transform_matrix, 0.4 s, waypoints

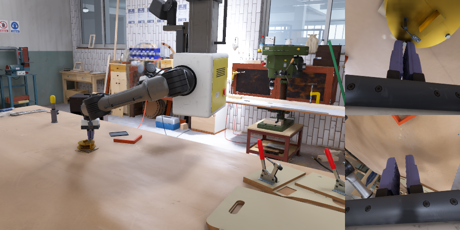R 489 -324 265, -7 60 -80, -34 -77 -54, 14. L 621 56 60, 1 0 -100, 87 49 0, 5. Base. Camera -440 1363 557, 39 -90 -22, -92 -40 1
right matrix: 0.936 -0.344 -0.072 0.489 -0.236 -0.768 0.595 -0.324 -0.260 -0.540 -0.800 0.265; gripper: 0.014
left matrix: -0.485 0.874 0.007 0.621 0.874 0.485 -0.004 0.056 -0.007 0.004 -1.000 0.060; gripper: 0.005
base: 0.000 0.000 0.000

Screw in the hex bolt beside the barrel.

right matrix: 0.936 -0.344 -0.073 0.489 -0.236 -0.768 0.595 -0.324 -0.260 -0.540 -0.800 0.266
left matrix: 0.354 0.935 0.001 0.608 0.935 -0.354 0.000 0.056 0.001 0.001 -1.000 0.060
